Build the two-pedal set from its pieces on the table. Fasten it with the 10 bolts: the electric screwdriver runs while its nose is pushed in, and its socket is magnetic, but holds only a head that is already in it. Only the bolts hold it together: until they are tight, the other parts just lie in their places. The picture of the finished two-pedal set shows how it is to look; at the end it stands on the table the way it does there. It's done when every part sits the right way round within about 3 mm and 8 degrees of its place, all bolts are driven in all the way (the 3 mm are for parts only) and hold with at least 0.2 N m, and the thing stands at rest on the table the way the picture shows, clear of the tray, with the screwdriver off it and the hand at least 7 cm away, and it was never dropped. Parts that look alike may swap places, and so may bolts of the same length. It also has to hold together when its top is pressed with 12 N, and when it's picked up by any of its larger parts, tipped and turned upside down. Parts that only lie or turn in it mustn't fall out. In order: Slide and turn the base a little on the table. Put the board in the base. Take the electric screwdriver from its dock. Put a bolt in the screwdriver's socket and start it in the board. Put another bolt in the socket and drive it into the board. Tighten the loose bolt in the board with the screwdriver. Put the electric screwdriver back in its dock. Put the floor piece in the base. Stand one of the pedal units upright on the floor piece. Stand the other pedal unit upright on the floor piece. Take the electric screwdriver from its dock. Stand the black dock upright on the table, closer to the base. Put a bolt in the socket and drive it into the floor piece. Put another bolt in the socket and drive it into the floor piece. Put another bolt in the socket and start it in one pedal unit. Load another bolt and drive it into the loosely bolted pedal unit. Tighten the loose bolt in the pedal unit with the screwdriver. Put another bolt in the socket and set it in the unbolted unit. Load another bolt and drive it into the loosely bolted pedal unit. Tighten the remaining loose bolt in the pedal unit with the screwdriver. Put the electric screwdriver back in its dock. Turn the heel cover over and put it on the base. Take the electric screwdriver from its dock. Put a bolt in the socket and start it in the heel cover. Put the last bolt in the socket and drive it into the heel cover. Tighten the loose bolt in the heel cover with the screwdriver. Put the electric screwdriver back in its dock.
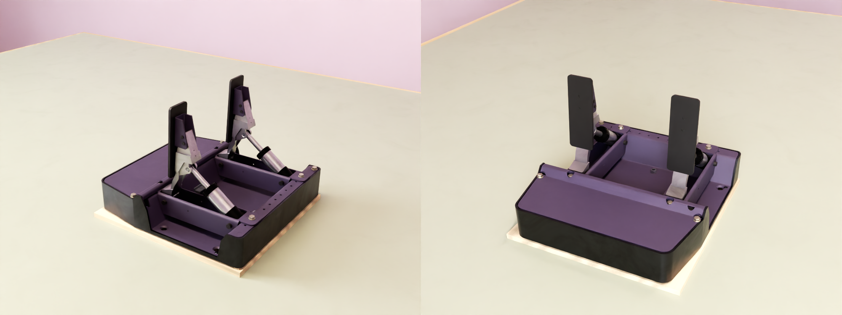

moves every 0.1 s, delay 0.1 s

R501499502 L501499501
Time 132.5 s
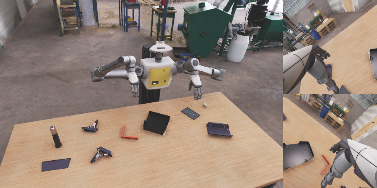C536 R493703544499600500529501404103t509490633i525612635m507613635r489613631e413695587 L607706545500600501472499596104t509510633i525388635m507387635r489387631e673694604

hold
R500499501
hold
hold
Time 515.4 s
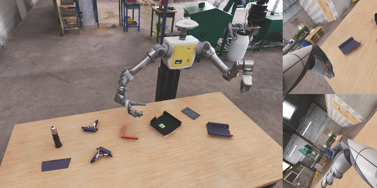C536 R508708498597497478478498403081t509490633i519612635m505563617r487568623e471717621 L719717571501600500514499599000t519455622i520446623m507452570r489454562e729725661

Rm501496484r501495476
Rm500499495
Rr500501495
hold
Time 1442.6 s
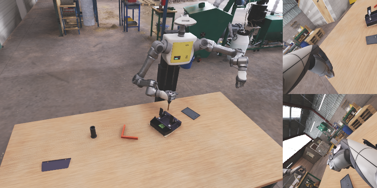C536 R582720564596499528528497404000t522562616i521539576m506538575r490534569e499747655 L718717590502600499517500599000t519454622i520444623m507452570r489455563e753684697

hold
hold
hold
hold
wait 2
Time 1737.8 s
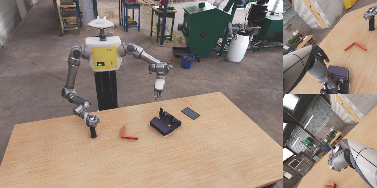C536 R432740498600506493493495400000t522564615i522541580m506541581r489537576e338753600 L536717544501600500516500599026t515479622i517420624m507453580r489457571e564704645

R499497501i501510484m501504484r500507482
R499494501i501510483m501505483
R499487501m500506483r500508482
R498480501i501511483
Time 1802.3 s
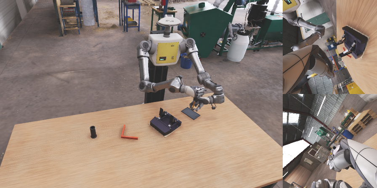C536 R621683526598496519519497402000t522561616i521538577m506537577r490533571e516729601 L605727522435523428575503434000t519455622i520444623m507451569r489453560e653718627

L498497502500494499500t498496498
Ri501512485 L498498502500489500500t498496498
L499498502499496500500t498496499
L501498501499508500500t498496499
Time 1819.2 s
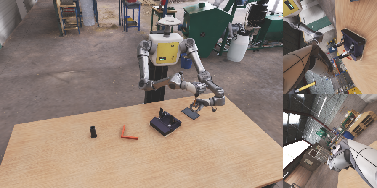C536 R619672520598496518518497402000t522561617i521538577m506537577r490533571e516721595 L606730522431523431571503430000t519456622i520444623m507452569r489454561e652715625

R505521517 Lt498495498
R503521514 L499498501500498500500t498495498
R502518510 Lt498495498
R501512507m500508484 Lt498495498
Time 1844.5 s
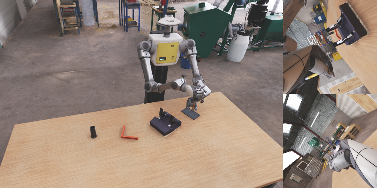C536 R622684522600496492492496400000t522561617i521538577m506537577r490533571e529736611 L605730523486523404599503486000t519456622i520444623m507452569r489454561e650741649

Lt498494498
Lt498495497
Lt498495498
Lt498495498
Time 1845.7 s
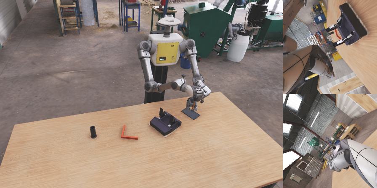C536 R622684522600496492492496400000t522561617i521538577m506537577r491533571e529736611 L605730523486523404599503486000t519455622i520444623m507452569r489454561e650741649

Rr499511488 L500492502t498495498
L499493502t498494498
L499495501t498494497
L499497501t498495497
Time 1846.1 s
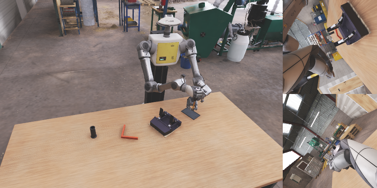C536 R622684522600496492492496400000t522561617i521538577m506537577r490533571e529736611 L606728523486523404599503486000t519455622i520444623m507452569r489454561e650741649

Lt498495498
Lt498495498
Lt498494497
Lt498494497
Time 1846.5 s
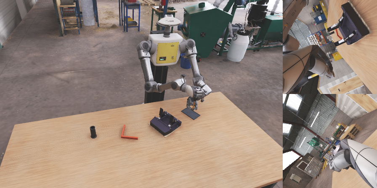C536 R622684522600496492492496400000t522561617i521538577m506537577r490533571e529736611 L606728523486523404599503486000t519456622i520444623m507452569r489454561e651741649

Lt498494497
Lt498495498
L499499501t498495498
L499499500t498494497
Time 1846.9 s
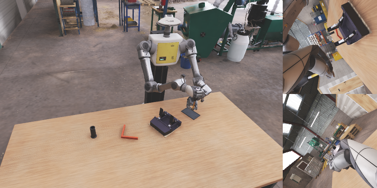C536 R622684522600496492492496400000t522561617i521538577m506537577r490533571e529736611 L606728523486523404599503486000t519456622i520444623m507452569r489454561e651741649

Lt498494497
L499499500t498494497
Lt498495498
Lt498495498
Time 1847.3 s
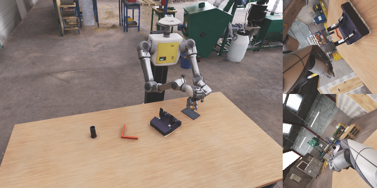C536 R622684522600496492492496400000t522561617i521538577m506537577r490533571e529736611 L605728523486523404599503486000t519456622i520444623m507452569r489454561e650740648

Lt498494497
Lt498494497
Lt498494497
Lt498495498
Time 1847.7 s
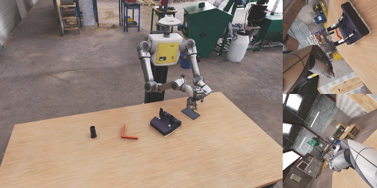C536 R622684522600496492492496400000t522561617i521538577m506537577r490533571e529736611 L605728523486523404599503486000t519456622i520444623m507452569r489454561e650740648

Lt498495498
L499498501t498494497
L499497501t498494497
Lt498494497
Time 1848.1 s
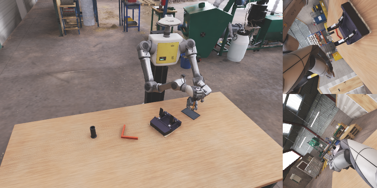C536 R622684522600496492492496400000t522561617i521538577m506537577r490533571e529736611 L605728523486523404599503486000t519456622i520444623m507452569r489454561e650740648

L499497501500498500500t498495498
L498498501500492500500t498495498e494504503
L497498502500490500500t498494497e494505505
L498498502500499500500t498494497
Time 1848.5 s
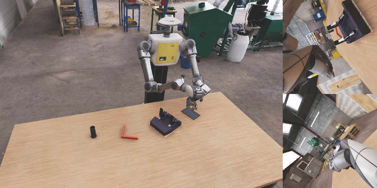C536 R622684522600496492492496400000t522561617i521538577m506537577r490533571e529736611 L605727522494524403600503494000t519456622i520444623m507452569r489454561e649742649

L501498501499510500500t498494497
L504499501500515499500t498495497
L504499501500514500500t498494497
L500498501500503500500t498494497e510492496
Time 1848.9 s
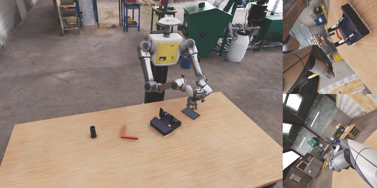C536 R622685522600496492492496400000t522561617i521538577m506537577r490533571e529736611 L605727523481524405598502481000t519456622i520444623m507452569r489454561e656737647

L497497502500492500500t498494498
L497496502500492500500t498494498
L498497502t498494497
R500499501 Lt498495497
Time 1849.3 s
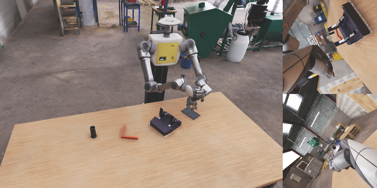C536 R621684522600496492492496400000t522561617i521538577m506537577r490533571e529736611 L605727523486524404599503486000t519455622i520444623m507452569r489454561e657737648

Lt498495497
Lt498495498
Lt498494498
Lt498494498
L499499501t498495498
Rr500511487 L499502501t498495498
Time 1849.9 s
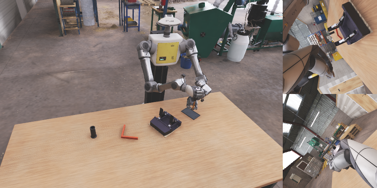C536 R622684522600496492492496400000t522561617i521538577m506537577r490533571e529736611 L605727523486524404599503486000t519455622i520444623m507452569r489454561e657737648

L499504501t498495498i500503499
L500505501t498495498
L500505501t498495498r500500501
L499505501t499495498i501503498m500500501
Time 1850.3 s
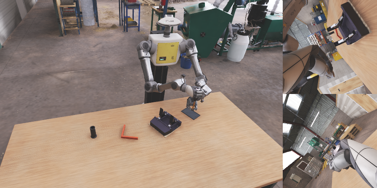C536 R622685522600496492492496400000t522561617i521538577m506537577r491533571e529736611 L605729523486524404599503486000t519456622i520444623m507452569r489454561e657738648

L499504501t499495498
Lt499496498
L499500501t498496498
Lt498496498
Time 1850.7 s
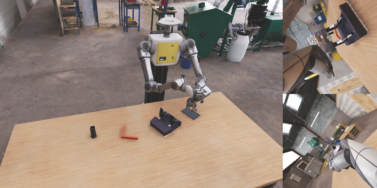C536 R622685522600496492492496400000t522561617i521538577m506537577r491533571e529736611 L605731522486524404599503486000t519455622i520444623m507452570r489454562e657738648

Rr499511488 Lt498496498
Lt498496498
Lt498496498
Lt498495498
Lt498495497i500504498
Lt498495497m500500499
Lt498495497r500500499
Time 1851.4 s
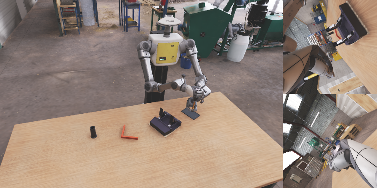C536 R622685522600496492492496400000t522561617i521538577m506537577r490533571e529736611 L605731522486524404599503486000t519455622i520444623m507452570r489454562e657738648

Lt499494497
Lt499494498
Lt499494498
Ri501512484 Lt499494497
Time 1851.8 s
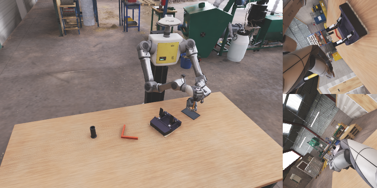C536 R622685522600496492492496400000t522561617i521538577m506537577r490533571e529736611 L605731522486524404599503486000t519456622i520444623m507452569r489454561e657738648

Lt499495497
Lt499495497
Lt499494497
Lt499494498
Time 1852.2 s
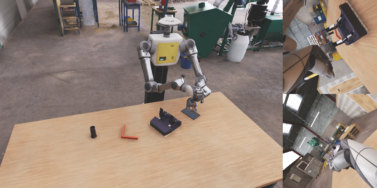C536 R622685522600496492492496400000t522561617i521538577m506537577r490533571e529736611 L605731522486524404599503486000t519456622i520444623m507452569r489454561e657738648

Lt499494498
Lt499494497
Lt498495497
Lt498495497
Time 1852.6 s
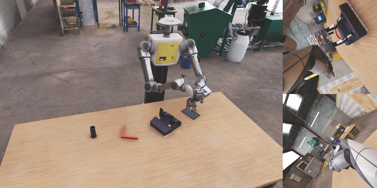C536 R622685522600496492492496400000t522561617i521538577m506537577r490533571e529736611 L605731522486524404599503486000t519455622i520444623m507452569r489454561e657738648

Lt498494497
Lt498494498
Lt498494498
Lt498494497
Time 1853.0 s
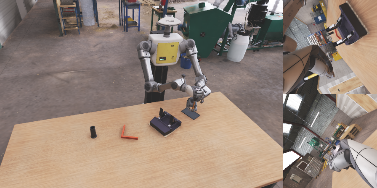C536 R622685522600496492492496400000t522561617i521538577m506537577r490533571e529736611 L605731522486524404599503486000t519456622i520444623m507452569r489454561e657738648

Lt498495497
Lt498495497
Lt498494497
Lt498494498
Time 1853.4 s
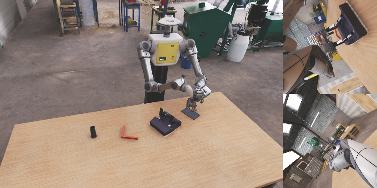C536 R622685522600496492492496400000t522561617i521538577m506537577r490533571e529736611 L605731522486524404599503486000t519456622i520444623m507452569r489454561e657738648

Lt498494498
Lt498494497
Lt498495497
Re495497495 Lt498495497
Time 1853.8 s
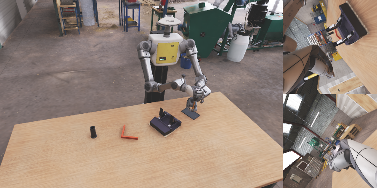C536 R622685522600496492492496400000t522561617i521538577m506537577r490533571e529736611 L605731522486524404599503486000t519455622i520444623m507452569r489454561e657738648

R500498502500498501500 L500499501500501500500t498494497
R500498503499496501500 L500499501500504500500t498494498
R499498503499494501500e479490484 L501499501500506500500t498494498
R499499504500492501500 L501499501500508500500t498494497
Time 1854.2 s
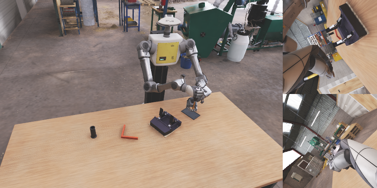C536 R622684522600496495495496400000t522561617i521538577m506537577r490533571e526735609 L605731522484524404599503484000t519456622i520444623m507452569r489454561e658737648

R498499504500491501500 L500499501500508500500t498495497
R498499504500492501500 L500499501500508500500t498495497
R498498503500494501500m500509485 L499498501499506500500t498494497
L499497501499504500500t498494498
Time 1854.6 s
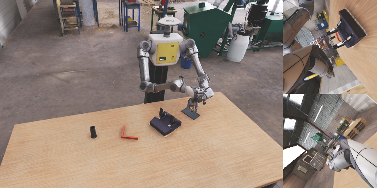C536 R622685524600496507507496400000t522561617i521538577m506537577r490533571e515729602 L605731522472523407596503472000t519456622i520444623m507452569r489454561e662732645

Lt498494498
Lt498494497
Lt498495497
Lt498495497
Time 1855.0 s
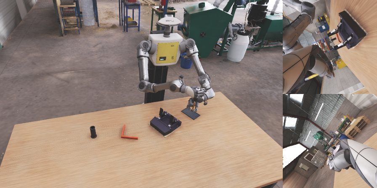C536 R622685524600496509508496400000t522561617i521538577m506537577r490533571e514729601 L605731522470523407595503470000t519455622i520444623m507452569r489454561e662732644

Lt498494497
Lt498494498
Lt498494498
Lt498494497
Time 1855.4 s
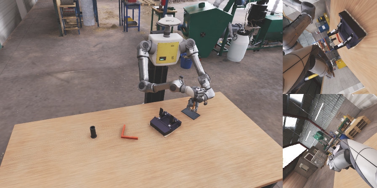C536 R622685524600496509508496400000t522561617i521538577m506537577r490533571e514729601 L605731522470523407595503470000t519455622i520444623m507452569r489454561e662732644

Lt498495497
Lt498495497
Lt498494497
Lt498494498
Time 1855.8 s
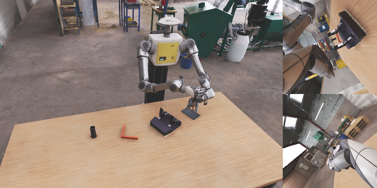C536 R622685524600496509508496400000t522561617i521538577m506537577r490533571e514729601 L605731522470523407595503470000t519456622i520444623m507452569r489454561e662732644

Lt498494498
Lt498494497
Lt498495497
Lt498495497
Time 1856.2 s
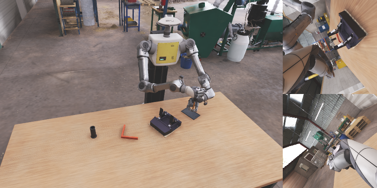C536 R622685524600496509508496400000t522561617i521538577m506537577r490533571e514729601 L605731522470523407595503470000t519455622i520444623m507452569r489454561e662732644

Lt498494497
Lt498494498
Lt498494498
Lt498494497
